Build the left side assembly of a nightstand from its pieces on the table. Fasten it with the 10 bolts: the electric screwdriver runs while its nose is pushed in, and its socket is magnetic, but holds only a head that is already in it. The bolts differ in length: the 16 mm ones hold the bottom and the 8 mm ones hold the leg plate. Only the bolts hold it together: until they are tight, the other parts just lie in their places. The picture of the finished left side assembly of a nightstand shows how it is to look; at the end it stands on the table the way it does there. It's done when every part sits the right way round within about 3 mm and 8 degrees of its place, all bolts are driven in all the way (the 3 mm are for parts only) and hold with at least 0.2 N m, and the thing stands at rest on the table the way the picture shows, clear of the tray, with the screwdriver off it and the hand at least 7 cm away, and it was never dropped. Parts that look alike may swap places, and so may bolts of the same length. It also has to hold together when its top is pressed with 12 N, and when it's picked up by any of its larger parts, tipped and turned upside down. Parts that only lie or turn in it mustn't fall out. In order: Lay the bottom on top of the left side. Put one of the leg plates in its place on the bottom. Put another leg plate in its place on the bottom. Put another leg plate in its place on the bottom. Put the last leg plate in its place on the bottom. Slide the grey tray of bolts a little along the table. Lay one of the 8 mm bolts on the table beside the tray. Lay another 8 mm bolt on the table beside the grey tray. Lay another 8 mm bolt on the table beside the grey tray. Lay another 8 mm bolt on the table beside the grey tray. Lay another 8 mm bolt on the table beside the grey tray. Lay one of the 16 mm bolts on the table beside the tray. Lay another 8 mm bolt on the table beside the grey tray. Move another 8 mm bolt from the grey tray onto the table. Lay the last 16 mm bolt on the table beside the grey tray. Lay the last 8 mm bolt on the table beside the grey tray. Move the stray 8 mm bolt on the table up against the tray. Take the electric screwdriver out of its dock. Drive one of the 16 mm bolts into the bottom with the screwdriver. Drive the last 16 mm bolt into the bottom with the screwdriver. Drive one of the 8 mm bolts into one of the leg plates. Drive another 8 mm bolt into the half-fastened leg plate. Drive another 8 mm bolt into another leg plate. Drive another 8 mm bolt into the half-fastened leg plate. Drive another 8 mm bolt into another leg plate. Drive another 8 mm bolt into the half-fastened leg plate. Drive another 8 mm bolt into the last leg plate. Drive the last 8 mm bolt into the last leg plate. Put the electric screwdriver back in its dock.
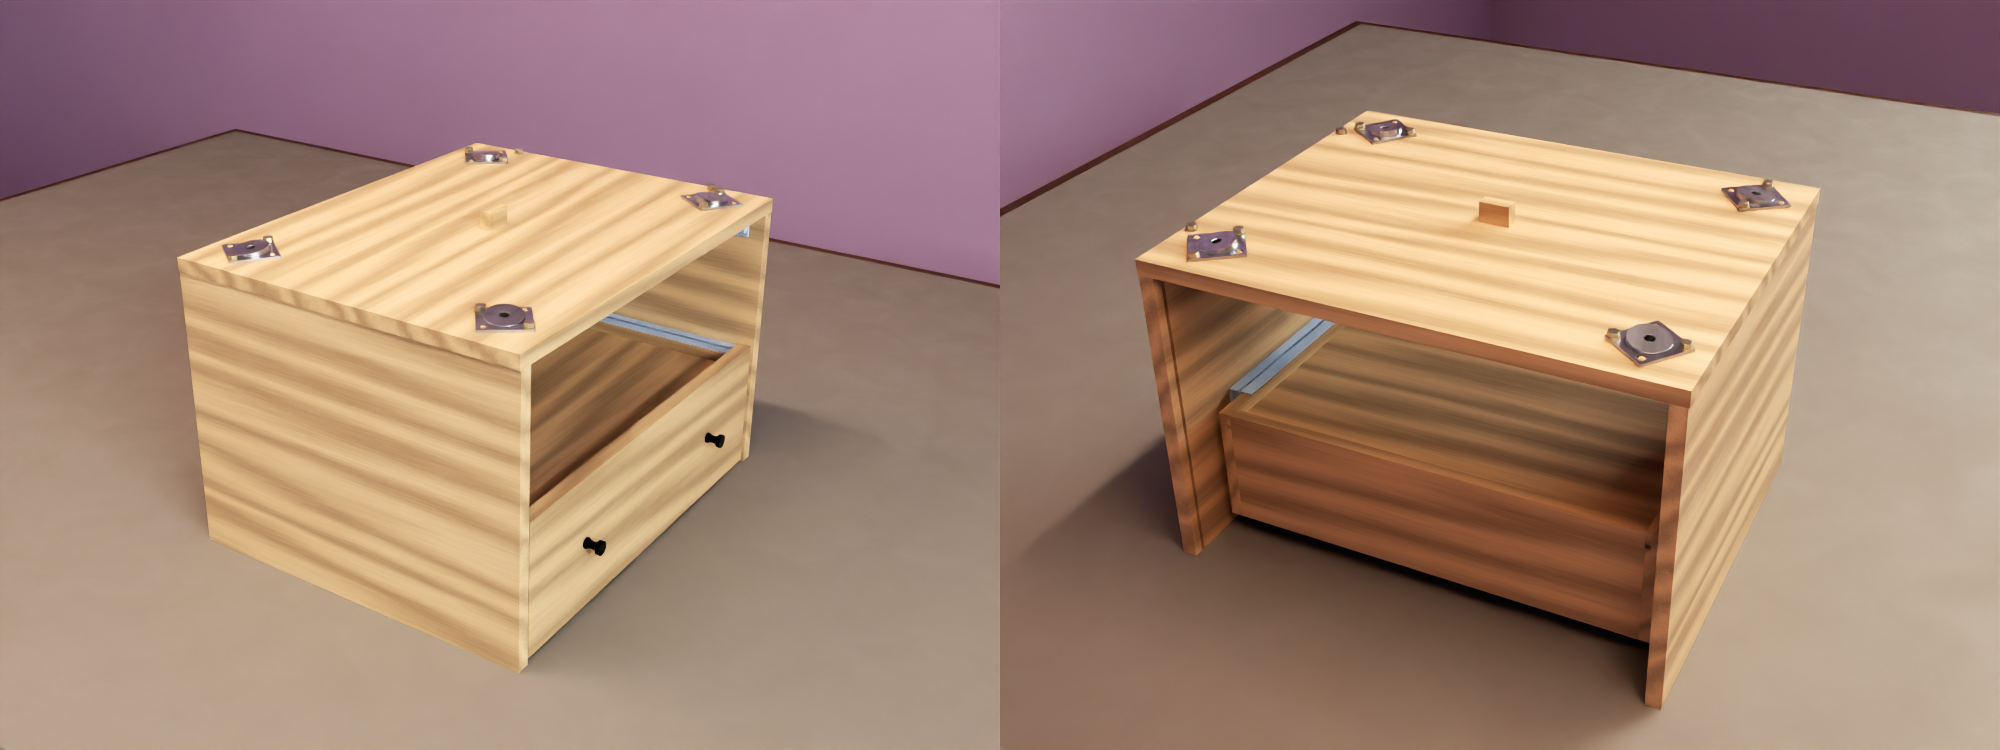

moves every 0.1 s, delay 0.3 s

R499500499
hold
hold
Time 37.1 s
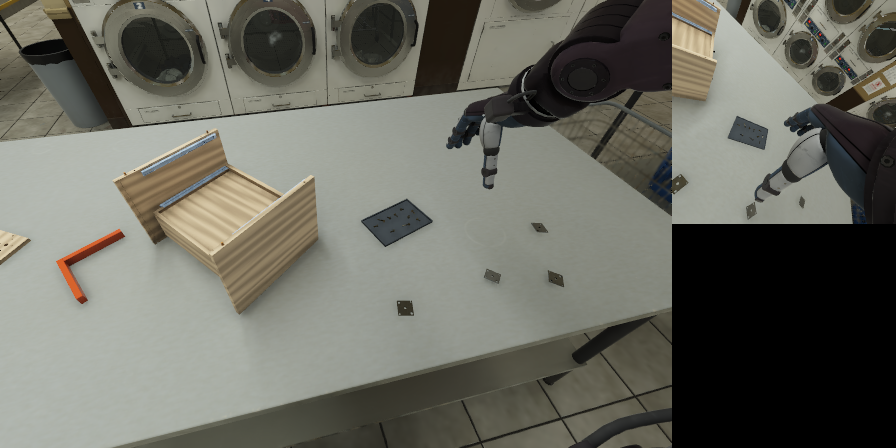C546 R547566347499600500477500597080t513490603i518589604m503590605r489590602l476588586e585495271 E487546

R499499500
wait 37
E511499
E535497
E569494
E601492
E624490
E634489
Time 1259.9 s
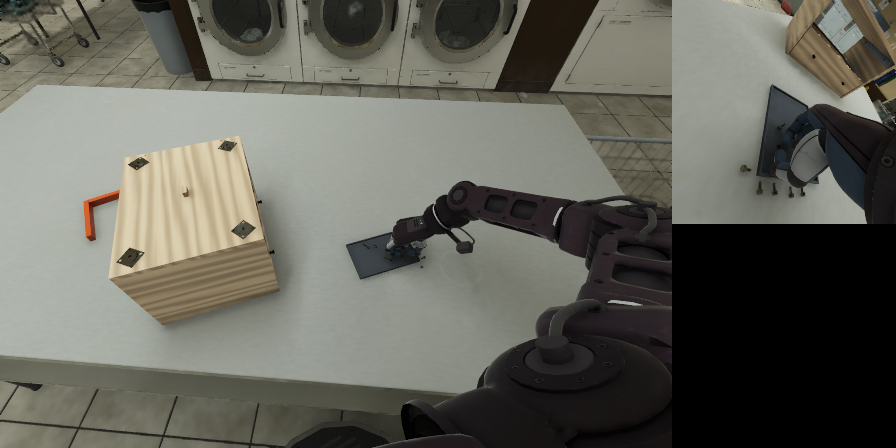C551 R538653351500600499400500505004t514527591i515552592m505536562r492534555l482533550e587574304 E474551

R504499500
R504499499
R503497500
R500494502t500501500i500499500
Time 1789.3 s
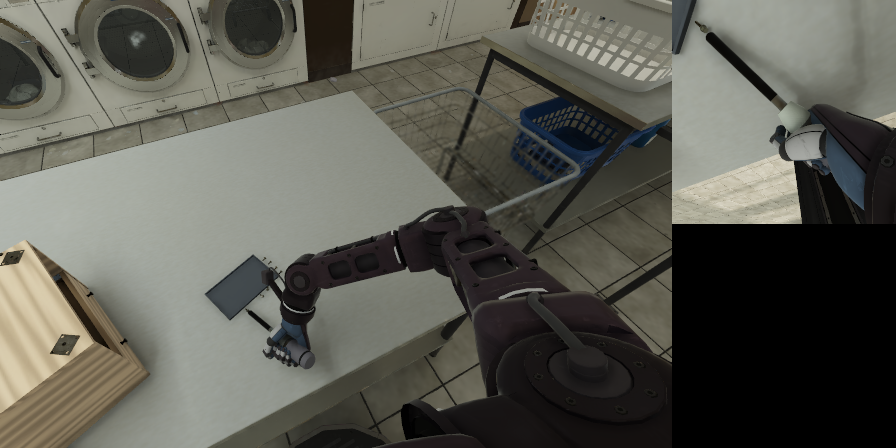C551 R466659293440530426537593507000t530553586i517530560m504529559r492525555l482524554e544591318 E474551

R511468505506498495500e510474513
R519479509510496492500
R523496512511495490500
R518517510509496491500
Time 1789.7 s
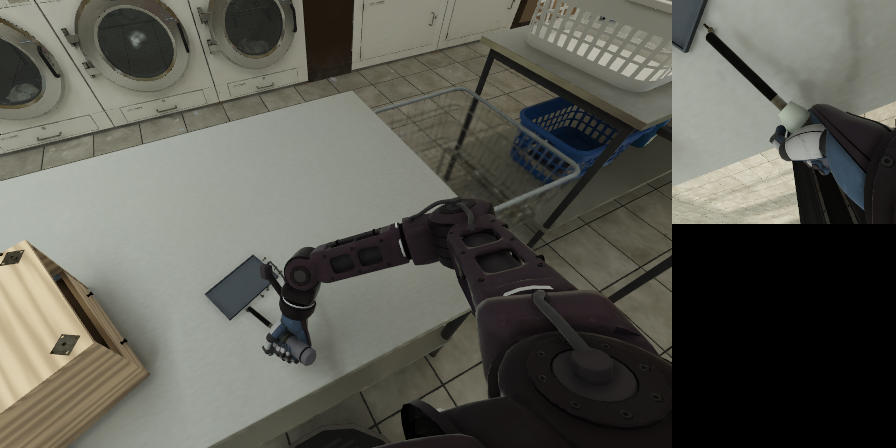C551 R467652294441532426539592509000t530553586i517530560m504529559r492525555l482524554e546587320 E474551

R511530506506498494500
R504529504504499497500
R499522505m501508488
R496515505
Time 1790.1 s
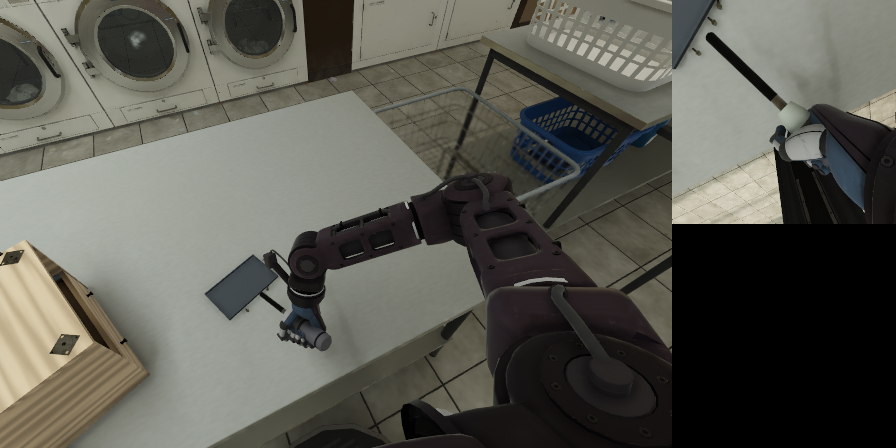C551 R475650298449548429548585523000t530553586i517530560m504529559r492525555l482524554e548580323 E474551

R494510505501500499500
R496505502
hold
hold
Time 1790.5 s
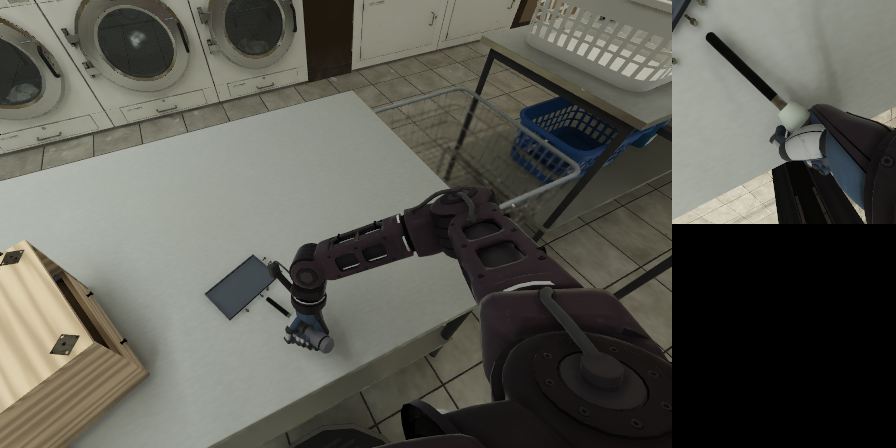C551 R476661301451551430550583526000t530553586i517530560m505529559r492525555l482524554e545585321 E474551

Rm500508488
hold
hold
hold
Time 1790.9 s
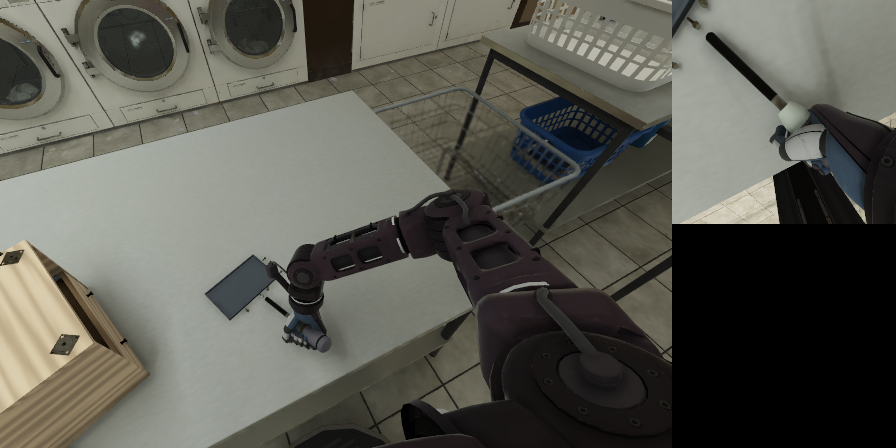C551 R475662301451552430550582526000t530553586i517530560m505529559r492525555l482524554e544586321 E474551

Rl501509484
Rm499508488
hold
Rl500509484
hold
Rr499511491
hold
hold
Rm500508488
hold
hold
hold
hold
hold
Rl499509484
Rm501508488
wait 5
Rm500508488r499510490
hold
hold
hold
Rm499508488
Rl500509485
hold
Rr499511491
hold
R500495498
R500490497
R503486489m500508488
R507484478e511491502
R511482470
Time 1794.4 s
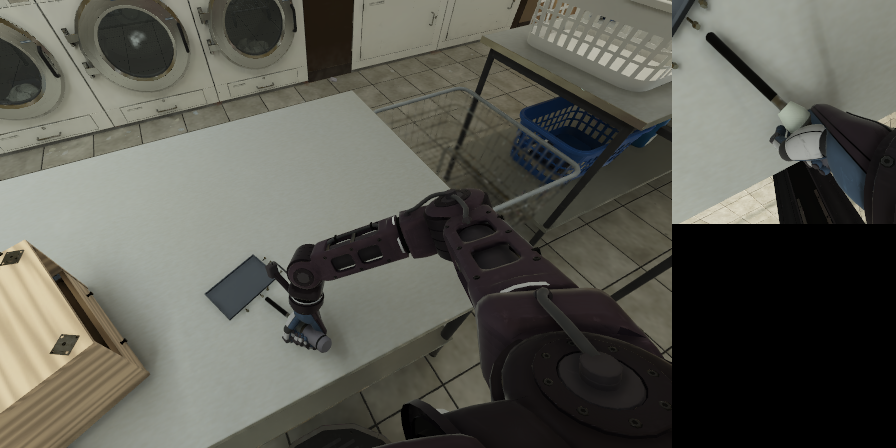C551 R475662301451552430551582526000t530553586i517530560m504529559r493525555l482524554e544586321 E474551

R512482466
R509487474
Rr498511491
hold
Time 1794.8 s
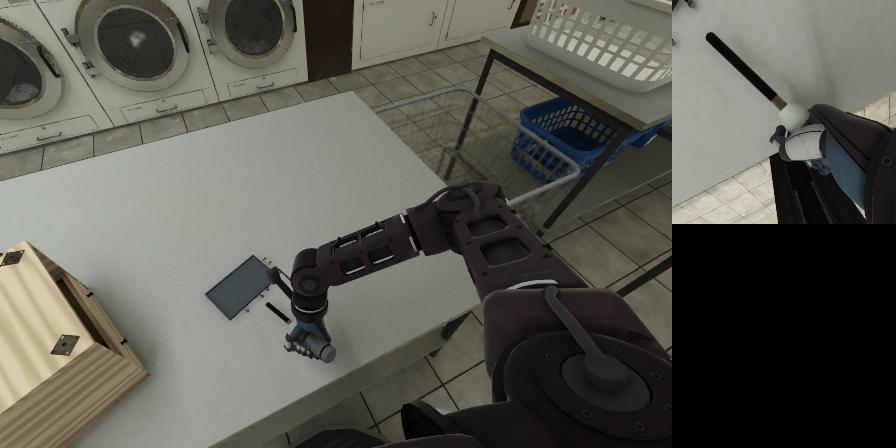C551 R478656294451552430550582526000t530553586i517530560m504529559r493525555l482524554e548583322 E474551

R499500500m501508488
hold
R500499499
Rl501509484 B500500502
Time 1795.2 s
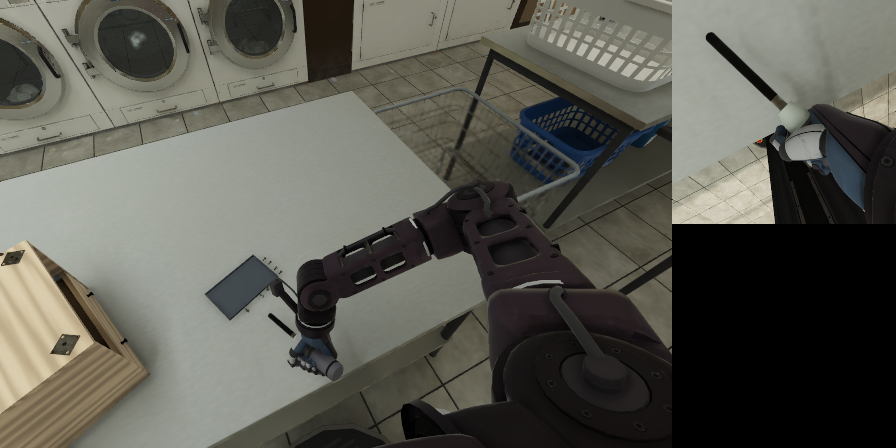C551 R480652287451552430550582526000t530553586i517530560m504529559r492525555l482524554e551582322 E474551

B500501510
B501502523
B502503537
Rm500508488 B502504550
Rr499511491 B502505559
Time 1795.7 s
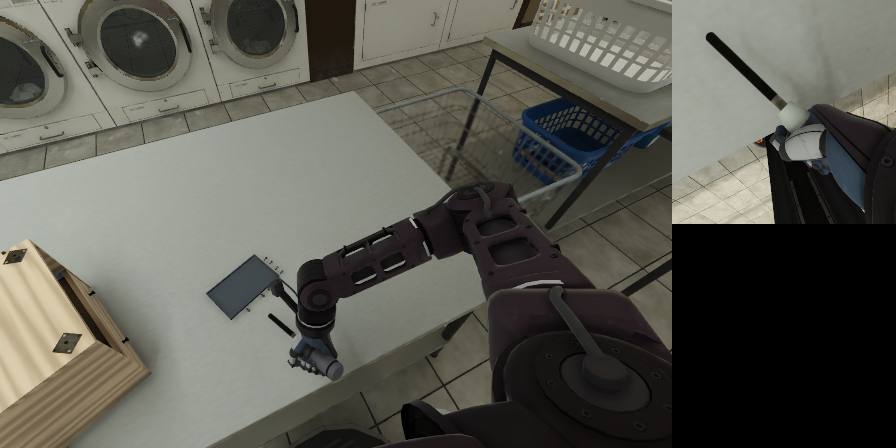C551 R480652287451552430550582526000t530553586i517530560m505529559r492525555l482524554e550582322 E474551

B502505567
Rl500509485 B503505571
Rm499508488 B503506572
B502506570
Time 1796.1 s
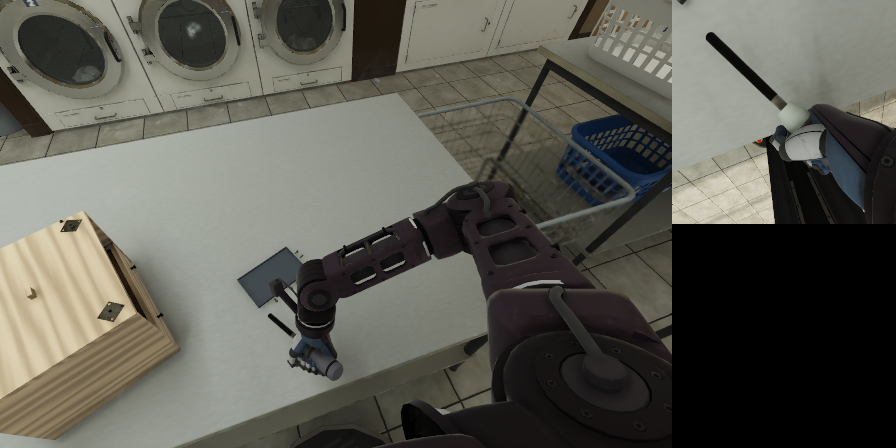C551 R480652287451552430550582526000t530553586i517530560m505529559r492525555l483524554e551582322 E474551

B502505564
B502504556
B502504545
Rl499509485 B501503533
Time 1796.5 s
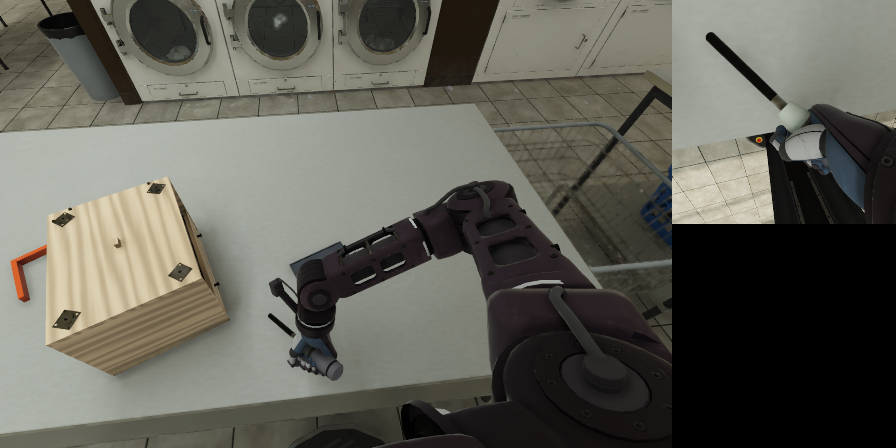C551 R480652287451552430550582526000t530553586i517530560m504529559r493525555l482524554e551582321 E474551

B501501518
hold
Rm500508488
hold
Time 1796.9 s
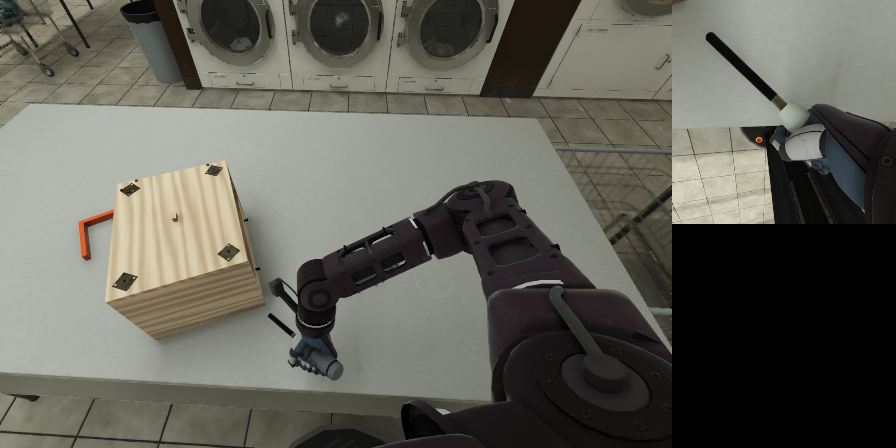C551 R480652287451552430550582526000t530553586i517530560m504529559r493525555l482524554e551582322 E474551

Ri502509486
hold
hold
Rm501508488
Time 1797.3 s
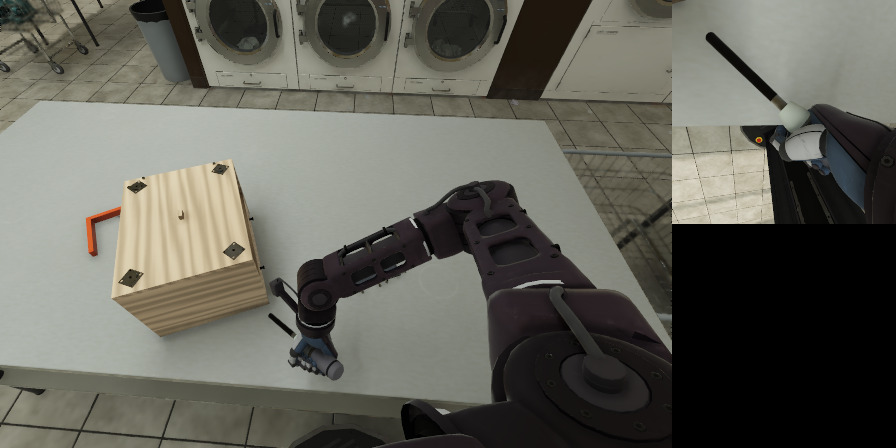C551 R480652287451552430550582526000t530553586i517530560m504529559r493525555l482524554e551582322 E474551

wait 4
Rl500509485
Ri501509485m500508488
R501499500r499510490
R512500508503495499500
R527501519506490498500
R536501525507487498500m499508488
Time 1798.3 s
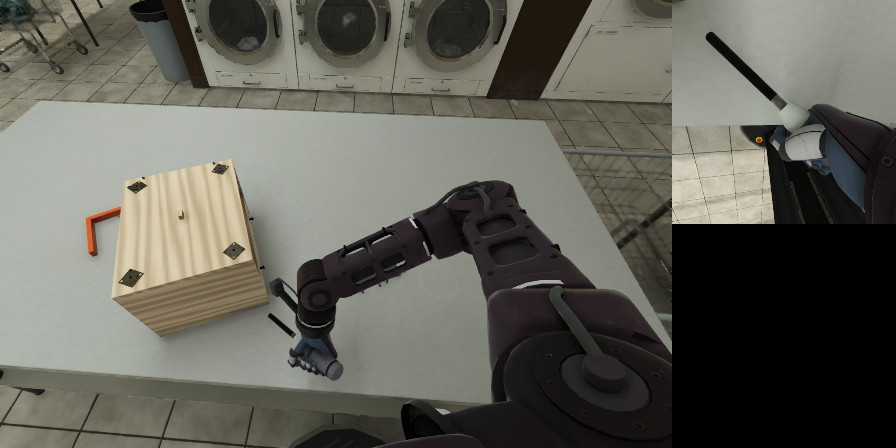C551 R480652287451552430550582526000t530553586i517530560m505529559r493525555l482524554e551582322 E474551

R538501527507486498500
R538502528508486498500
R537502528508486498500
R537502527508486497500r499511491e519485497
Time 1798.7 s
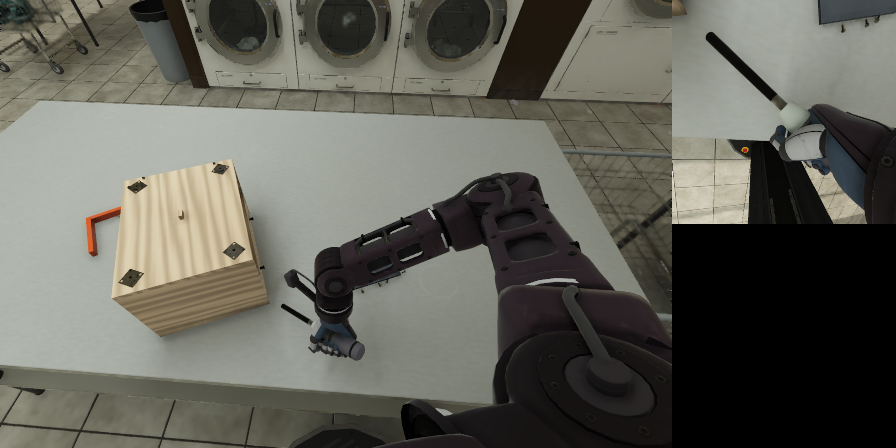C551 R492653295463558428547579539000t530553586i517530560m504529559r493525555l482524554e557578322 E474551

R536503526508486497500
R536503526508487498500
R537504525508487498500
R537503526508486498500
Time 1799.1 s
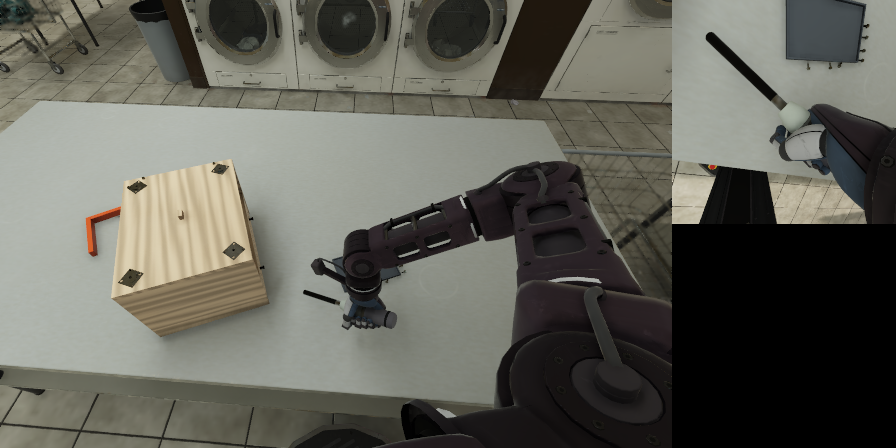C551 R509655307479567428539573556000t530553586i517530560m504529559r493525555l482524554e566572320 E474551

R537502527508486498500m500508488
R537501527508486497500e515489493
R538501526508487497500
R538502526508487498500
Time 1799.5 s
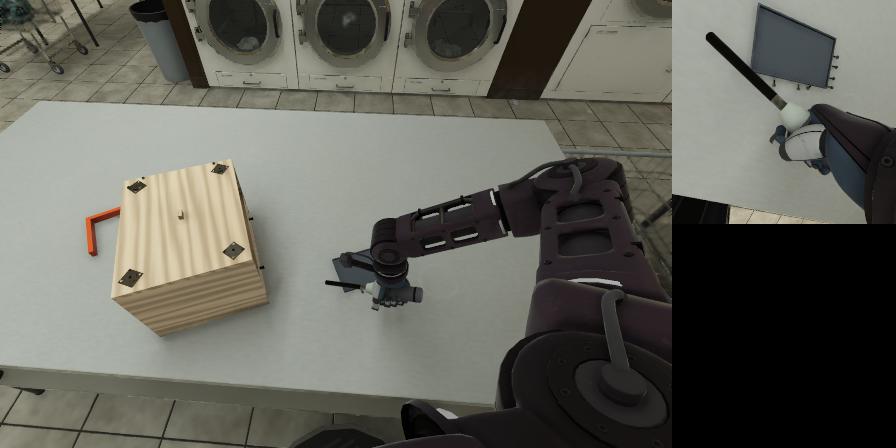C551 R525657319495574433528565570000t530553586i517530560m504529559r493525555l482524554e573568317 E474551

R538503525508486498500m501508489
R539504525508486498500
R539504525508486498500
R538503525508487498500
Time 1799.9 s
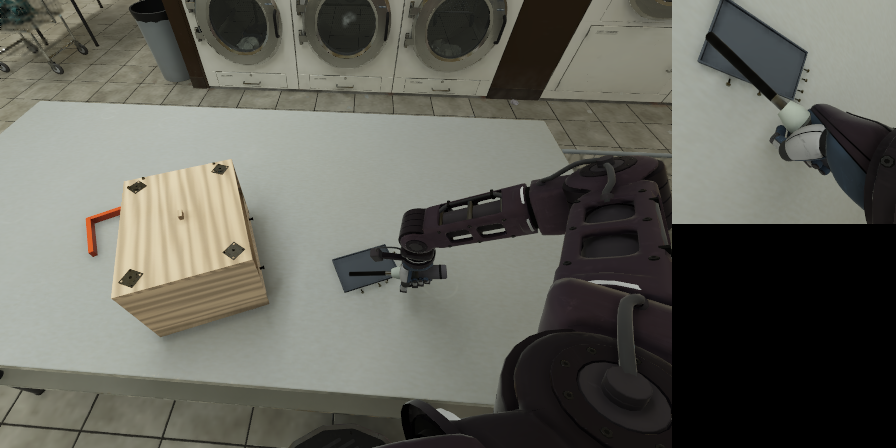C551 R542658330509581442515557581000t530553586i517530560m504529559r493525555l482524554e580565314 E474551

R538502525508487498500r498511491
R538502525508486498500m500508488e506496495
R537503526508486498500
R535503525508487498500
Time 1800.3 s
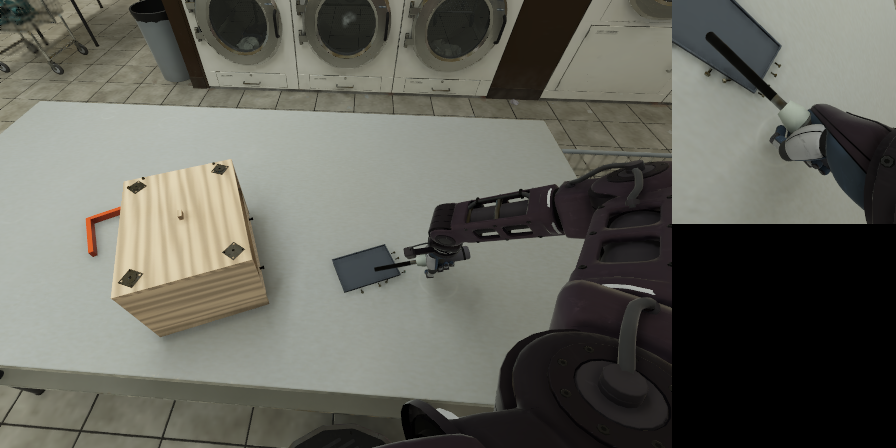C551 R558660342522586454499548588000t530553586i517530560m505529559r493525555l482524554e585563310 E474551

R535504524508487498500l501509484
R526504518507489499500
R515506511505493499500
R503508504m499508488
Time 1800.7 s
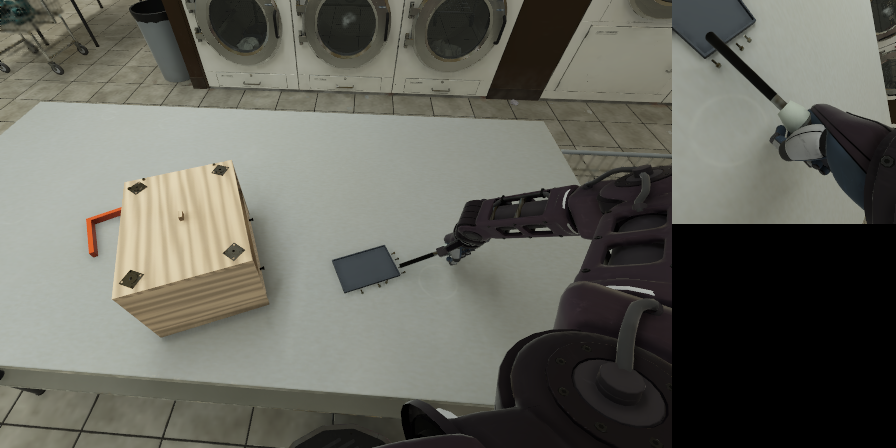C551 R575663353533589468482539590000t530553586i517530560m505529559r492525555l482524554e587563308 E474551

R494509499
R493507498l500509485
hold
R498499499m500508488
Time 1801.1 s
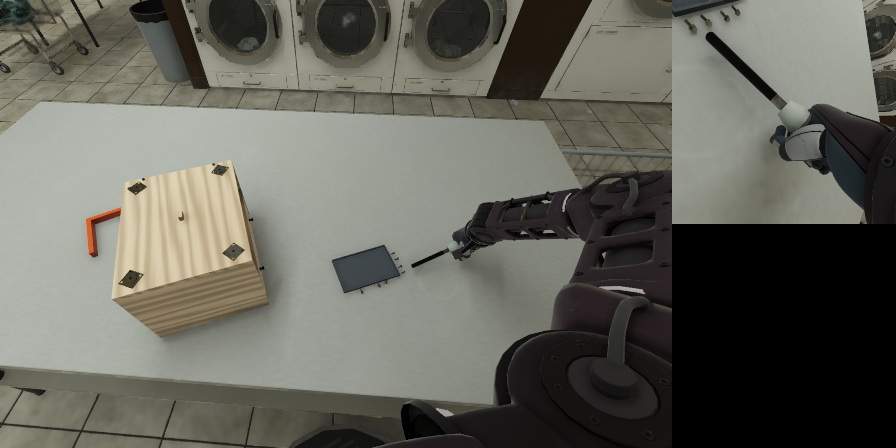C551 R580667358536590476474534590000t530553586i517530560m504529559r492525555l483524554e586565308 E474551

hold
hold
hold
hold
Rr499511491l499509485
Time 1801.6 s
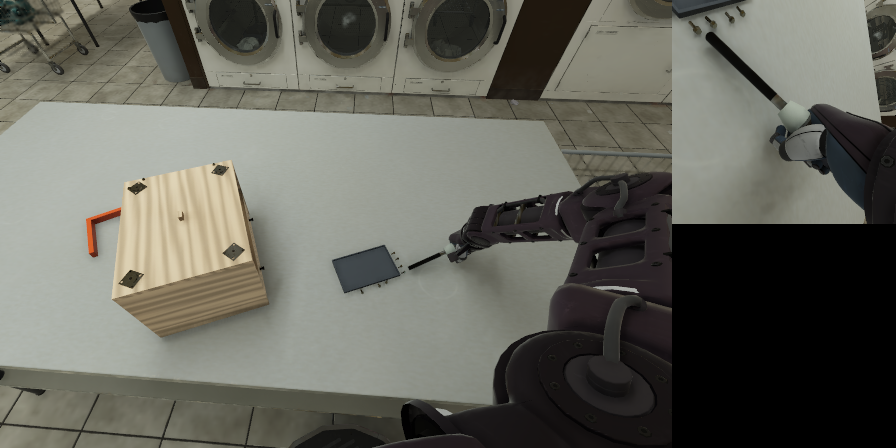C551 R579668357536590476475534591000t530553586i517530560m504529559r492525555l482524554e585567309 E474551

hold
hold
hold
hold
hold
Rl500509485
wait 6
Rm501508488
hold
hold
Rm500508488
R499499499501499501500
R499501498505498502500
R499503498507498503500
R500503498507498503500r499510490
R500502498506499502500
R499502499
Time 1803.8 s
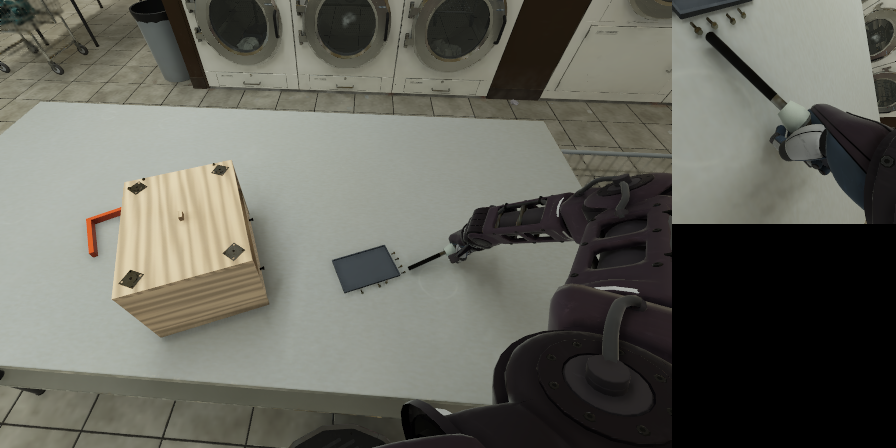C551 R579668357535591479473531591000t530553586i517530560m505529559r493525555l482524554e585567308 E474551

R498502499m499508488
R498502499
R499499499
Rr499511491
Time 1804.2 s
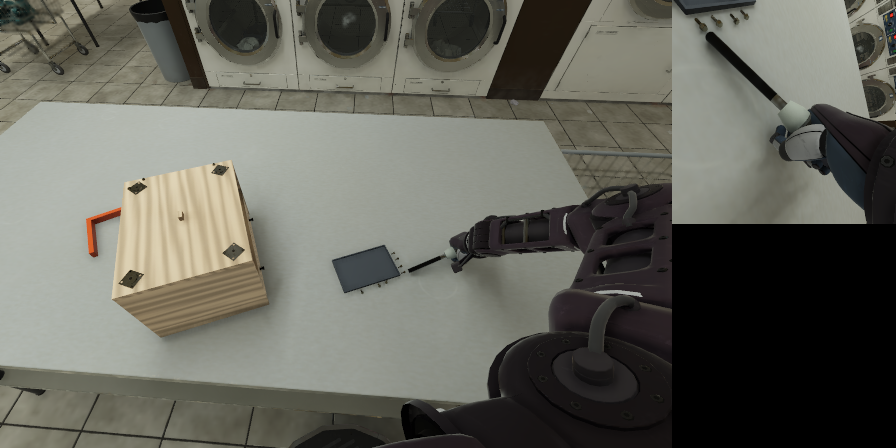C551 R579670357533593487471523593000t530553586i517530560m505529559r493525555l482524554e587568306 E474551

hold
hold
hold
hold
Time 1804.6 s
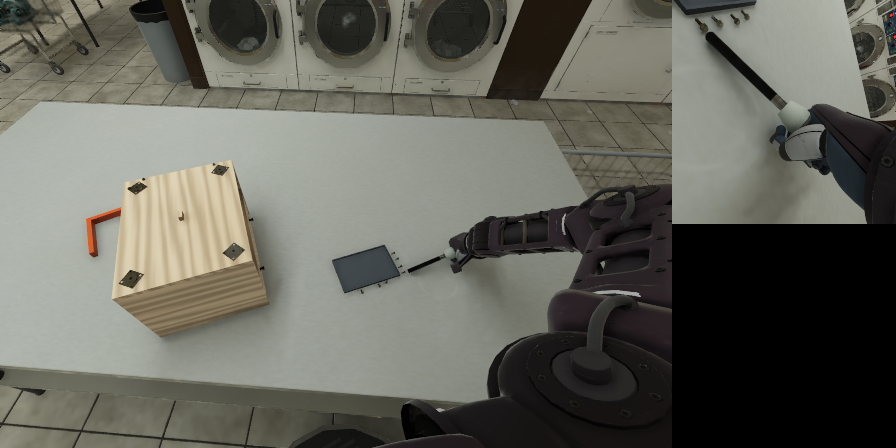C551 R579671357533594487471523593000t530553586i517530560m504529559r493525555l482524554e587569306 E474551

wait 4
Rm500508487
hold
hold
hold
R499498499504499500500
R499498498510498501500
R499498498512498502500
R499498498510499501500r498511491
R498499499506500501500l501510485
R496499499503500501500m500508488
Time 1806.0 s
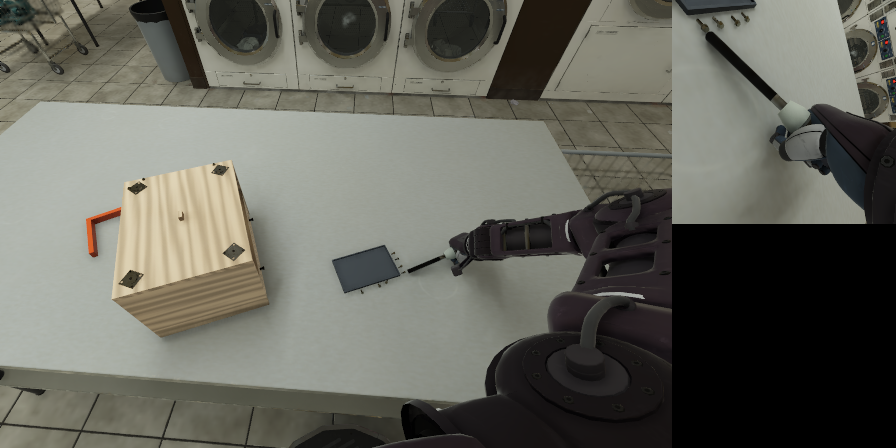C551 R578670357532594493469517594000t530553586i517530559m504529559r493525555l482524554e589569304 E474551

hold
R497499499l500509485
hold
R497499499
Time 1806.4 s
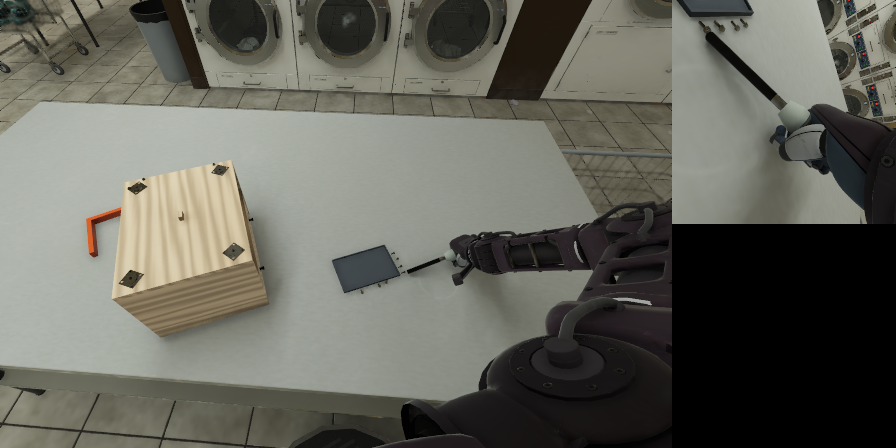C551 R578670357530595503468508595000t530553586i517530560m505529559r492525555l483524554e590571301 E474551

R497499499
R496499499
Rr499511491l499509485
R498499499
